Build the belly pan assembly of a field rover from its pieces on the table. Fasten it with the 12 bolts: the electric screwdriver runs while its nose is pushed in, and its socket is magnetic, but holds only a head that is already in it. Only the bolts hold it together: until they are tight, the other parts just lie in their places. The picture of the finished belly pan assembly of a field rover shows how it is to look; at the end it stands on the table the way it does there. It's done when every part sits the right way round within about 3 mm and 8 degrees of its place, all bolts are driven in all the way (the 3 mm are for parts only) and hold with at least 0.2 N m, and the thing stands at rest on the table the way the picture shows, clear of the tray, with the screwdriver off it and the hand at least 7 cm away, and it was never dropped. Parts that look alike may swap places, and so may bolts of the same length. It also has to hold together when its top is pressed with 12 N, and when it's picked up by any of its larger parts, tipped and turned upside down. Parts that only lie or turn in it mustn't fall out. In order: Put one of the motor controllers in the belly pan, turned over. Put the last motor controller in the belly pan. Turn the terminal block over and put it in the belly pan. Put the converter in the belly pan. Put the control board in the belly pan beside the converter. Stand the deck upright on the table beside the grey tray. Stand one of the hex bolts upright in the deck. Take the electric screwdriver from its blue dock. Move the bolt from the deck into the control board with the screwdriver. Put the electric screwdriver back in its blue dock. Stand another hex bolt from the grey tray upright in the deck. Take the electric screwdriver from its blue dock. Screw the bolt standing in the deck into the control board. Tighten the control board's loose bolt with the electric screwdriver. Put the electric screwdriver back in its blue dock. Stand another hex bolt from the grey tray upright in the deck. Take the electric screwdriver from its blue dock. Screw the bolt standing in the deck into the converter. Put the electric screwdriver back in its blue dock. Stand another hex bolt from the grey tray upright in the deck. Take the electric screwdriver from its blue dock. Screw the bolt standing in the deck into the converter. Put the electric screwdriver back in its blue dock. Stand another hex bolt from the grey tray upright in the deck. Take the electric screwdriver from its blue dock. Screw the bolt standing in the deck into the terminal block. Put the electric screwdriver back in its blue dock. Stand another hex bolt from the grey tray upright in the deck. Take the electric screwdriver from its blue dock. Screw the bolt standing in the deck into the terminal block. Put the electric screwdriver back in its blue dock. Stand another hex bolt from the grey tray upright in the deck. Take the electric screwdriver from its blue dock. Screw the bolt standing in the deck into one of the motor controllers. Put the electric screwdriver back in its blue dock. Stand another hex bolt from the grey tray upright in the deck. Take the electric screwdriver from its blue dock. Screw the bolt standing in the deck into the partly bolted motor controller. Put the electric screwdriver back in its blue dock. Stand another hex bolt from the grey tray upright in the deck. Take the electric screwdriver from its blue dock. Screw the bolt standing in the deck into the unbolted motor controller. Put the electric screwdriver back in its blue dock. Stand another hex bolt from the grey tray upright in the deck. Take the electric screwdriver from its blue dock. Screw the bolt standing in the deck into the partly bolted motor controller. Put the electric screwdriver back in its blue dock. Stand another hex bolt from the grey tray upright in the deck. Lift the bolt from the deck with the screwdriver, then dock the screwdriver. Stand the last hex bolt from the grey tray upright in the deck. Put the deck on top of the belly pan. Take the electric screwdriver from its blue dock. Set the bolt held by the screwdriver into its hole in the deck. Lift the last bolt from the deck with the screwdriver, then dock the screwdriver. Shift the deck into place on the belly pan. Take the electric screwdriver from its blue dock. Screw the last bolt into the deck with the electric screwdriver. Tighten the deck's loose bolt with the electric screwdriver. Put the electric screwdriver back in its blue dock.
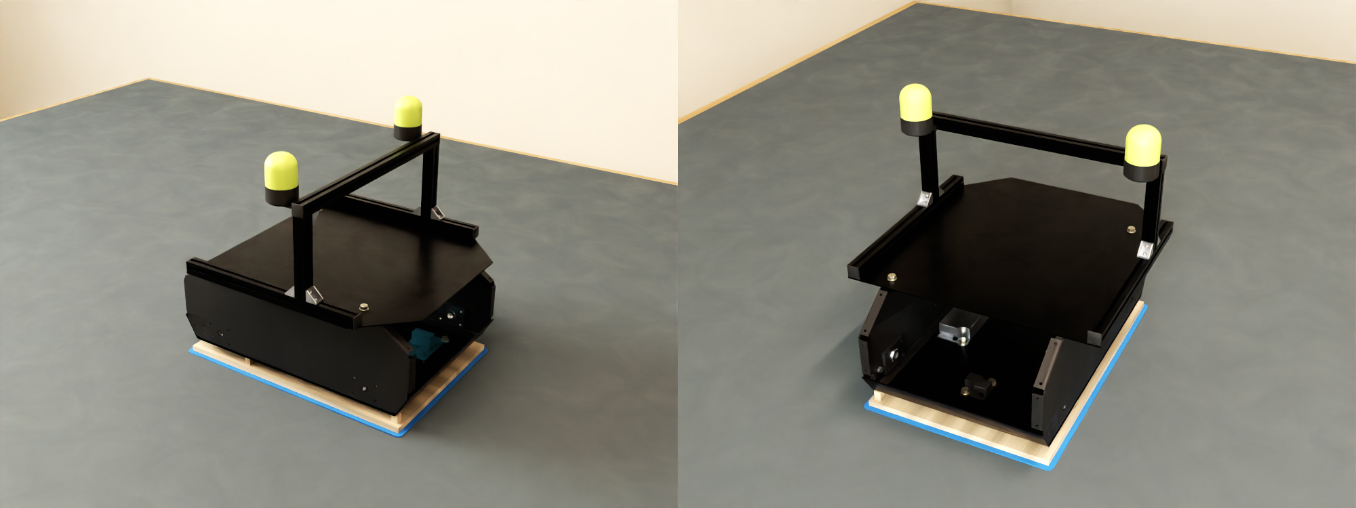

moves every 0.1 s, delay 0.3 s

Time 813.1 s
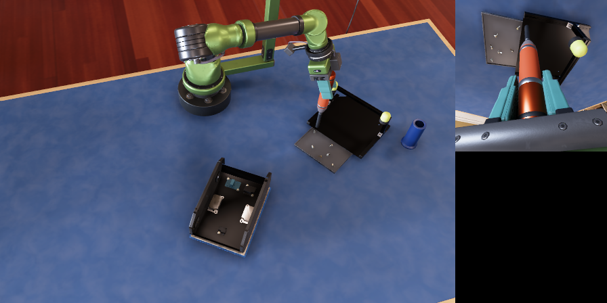C555 R570729460533593487534501594035e481664437

R484490499e483501500
R476491499
R472492500
R480495501
hold
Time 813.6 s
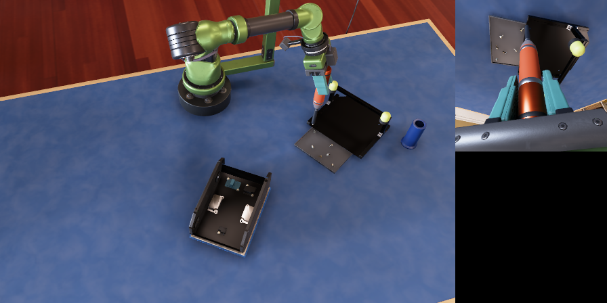C555 R565724460533593487534501594035e477663438

R499499500
hold
hold
hold
hold
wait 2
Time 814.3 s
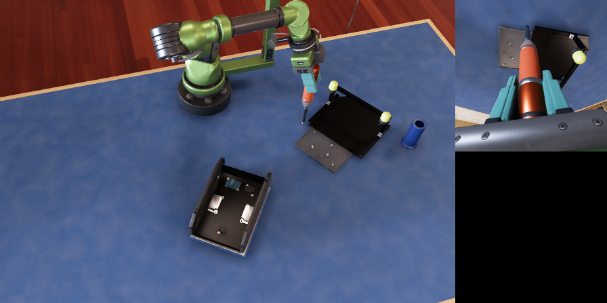C555 R559723460533594487535501594035e468664438

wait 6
R500498500
R500493498500501500500
R499487495500502500500
R497479488500504500500
R495473479500506500500e490497505
R491471470500509500500
R487473464500512500500
R485476461500513500500
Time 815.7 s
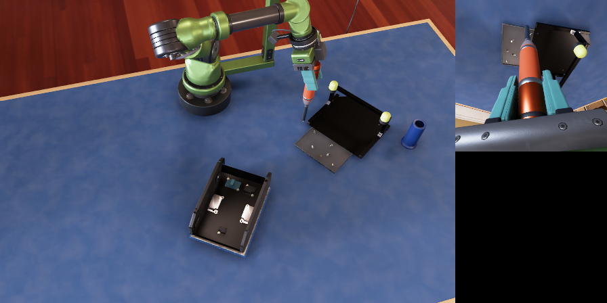C555 R558717457532594486538501593035e466663440

R485478459499514500500
R484481458499514500500
R482483459500514500500e491498506
R481486459500514500500
R479488458500513500500
